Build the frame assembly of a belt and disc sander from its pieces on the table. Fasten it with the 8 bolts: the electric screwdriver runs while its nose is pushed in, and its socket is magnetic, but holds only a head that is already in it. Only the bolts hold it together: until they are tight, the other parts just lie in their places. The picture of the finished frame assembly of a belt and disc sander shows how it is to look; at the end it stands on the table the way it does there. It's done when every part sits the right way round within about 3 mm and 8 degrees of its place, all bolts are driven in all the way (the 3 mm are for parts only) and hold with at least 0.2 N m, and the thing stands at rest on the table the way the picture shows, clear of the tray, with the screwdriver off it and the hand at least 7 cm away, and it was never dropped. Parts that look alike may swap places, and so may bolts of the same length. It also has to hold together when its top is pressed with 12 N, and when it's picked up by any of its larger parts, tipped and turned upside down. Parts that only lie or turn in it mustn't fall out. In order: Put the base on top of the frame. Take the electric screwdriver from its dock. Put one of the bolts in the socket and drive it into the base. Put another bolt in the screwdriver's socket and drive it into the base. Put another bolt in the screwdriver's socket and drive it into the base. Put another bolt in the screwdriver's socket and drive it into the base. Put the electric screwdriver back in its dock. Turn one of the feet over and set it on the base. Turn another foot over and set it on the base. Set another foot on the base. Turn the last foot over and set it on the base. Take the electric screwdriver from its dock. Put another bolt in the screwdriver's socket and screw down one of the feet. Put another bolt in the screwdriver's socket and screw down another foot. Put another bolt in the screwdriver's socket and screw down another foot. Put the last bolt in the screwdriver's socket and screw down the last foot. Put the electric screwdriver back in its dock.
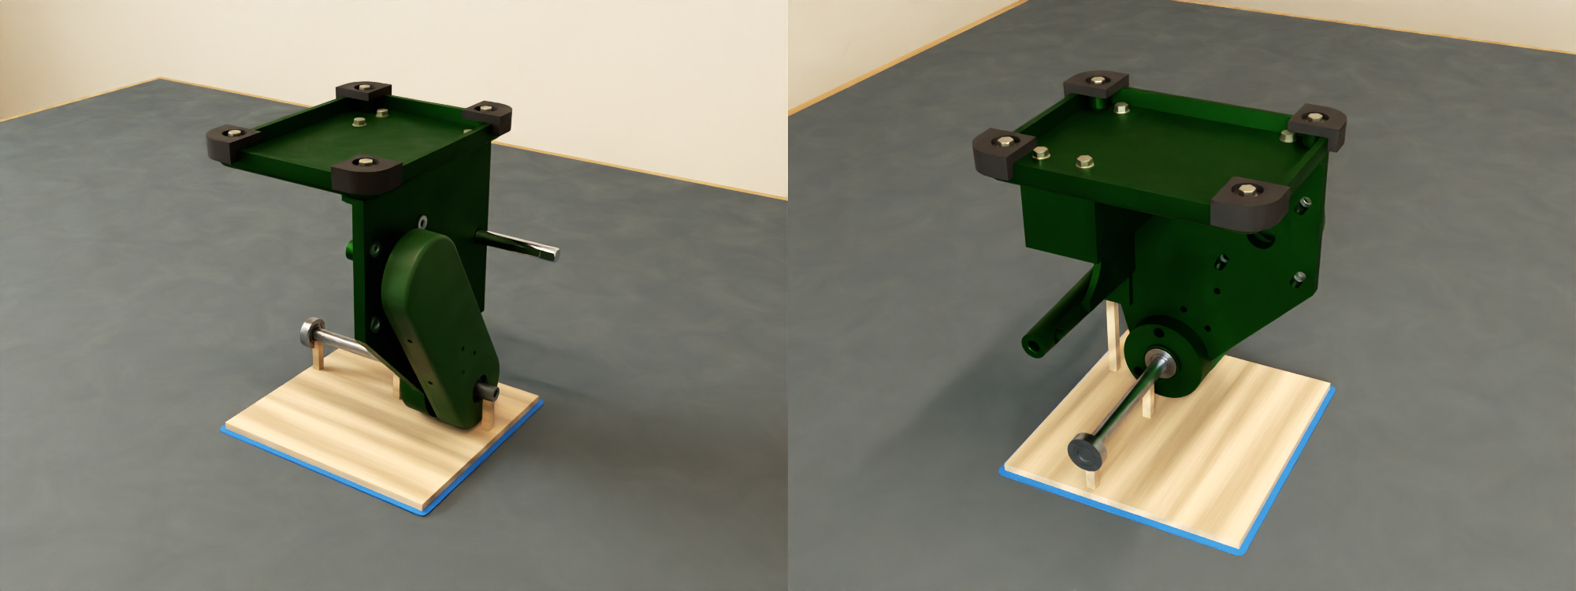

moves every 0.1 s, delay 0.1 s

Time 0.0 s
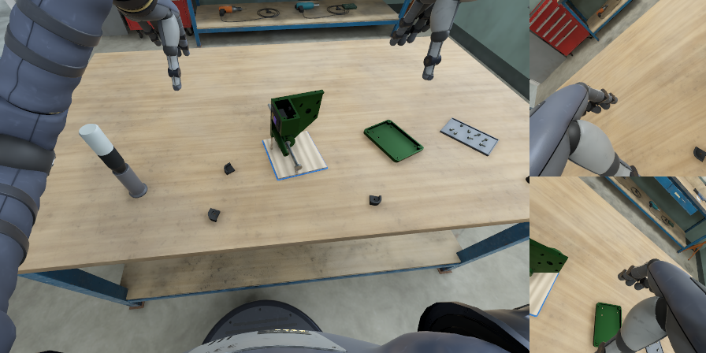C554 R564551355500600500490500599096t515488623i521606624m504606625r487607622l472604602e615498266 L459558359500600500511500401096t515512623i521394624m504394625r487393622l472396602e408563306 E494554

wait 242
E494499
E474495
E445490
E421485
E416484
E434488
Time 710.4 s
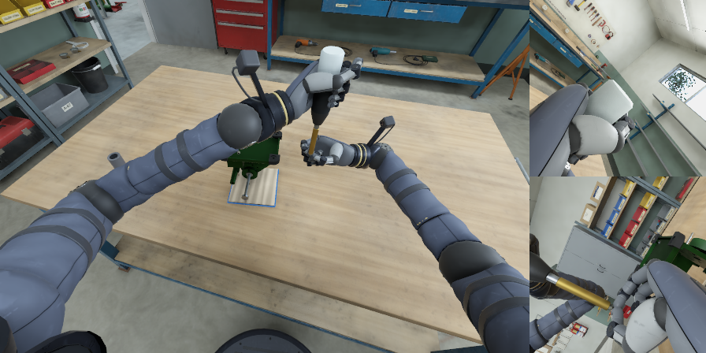C550 R524595346431478431429499571000t518538606i519551608m507545563r490543556l478542551e589602285 L541548344598492481482516403000t536437603i519466573m506467573r491472569l479472568e420591311 E507550

Ll498487479
R500499498
R501499499 Lm500489480
R501498500 Lr498486480
R500498501
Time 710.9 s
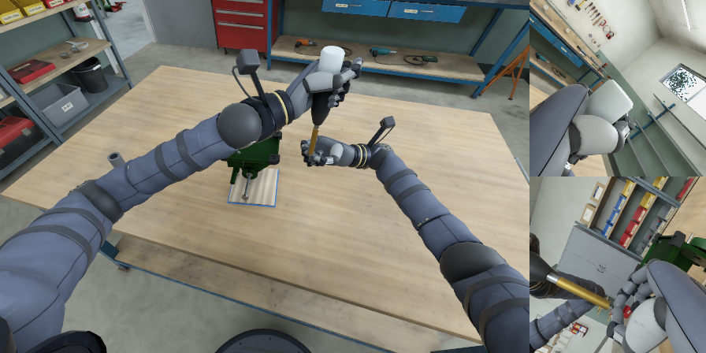C550 R524595346431478431429499571000t518538606i519551608m507545563r490543556l478542551e590602285 L541548344598492481482515403000t536437603i519466573m506467573r492472569l479472568e420591311 E507550

R499499500
hold
Lm499489480
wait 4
Lm500489480
hold
hold
R500499499500501500500 L500500500500499500500
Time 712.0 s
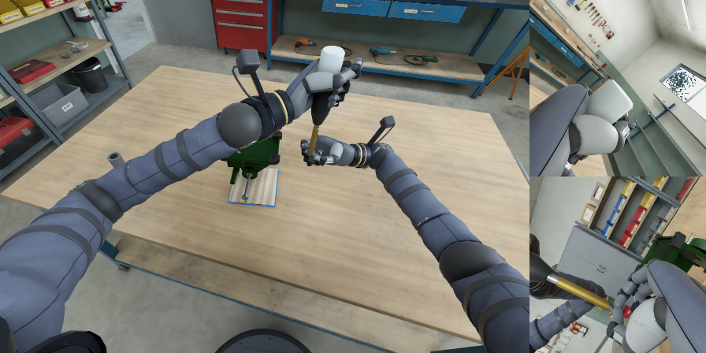C550 R524595346431478431429499571000t518538606i519551608m507545563r490543556l478542551e589602285 L541548344598492481482515403000t536437603i519466573m505467573r491472569l479472568e420591311 E507550

R501499499500507500500 L501500502500494500500i503490480e509509497
R502498499500513500500 L502500504501488500500
R502498498500515500500 L502499504501485500500
R501498497500516500500 L501499505500484500500
R501499498500516500500 L500499506500484500500i502490480
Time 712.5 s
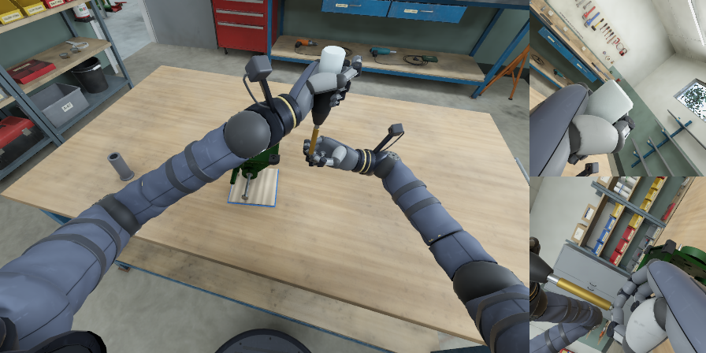C550 R524595347419478445444499583000t517538606i519551608m507545563r490543556l478542551e594606277 L541548347600493499500516401000t537437603i520466573m505467573r491472569l479472568e427598309 E507550

R501499498500515500500 L499500506500484500500m500489480
R501499499500515500500 L499500506500484500500e525514491
R501499499500516500500 L499500505501485500500
R501499499500516500500 L499500505501485500500
R500499498500516500500 L498500506500484500500
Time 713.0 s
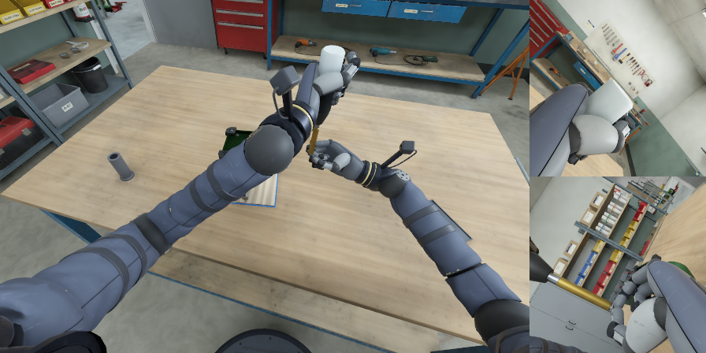C550 R524595347406479474473499596000t517538606i519551608m507545563r490543556l478542551e600612261 L540547352595492531532515407000t537436603i520466573m505467573r491472569l479472568e444609302 E507550

R500499498500516500500 L498500505500484500500e524505493
R500499498500514501500 L498500504500485500500l499487478e518500499
R500499498500508501500 L498499502500491500500
R500500500499503500500
Lr499486481
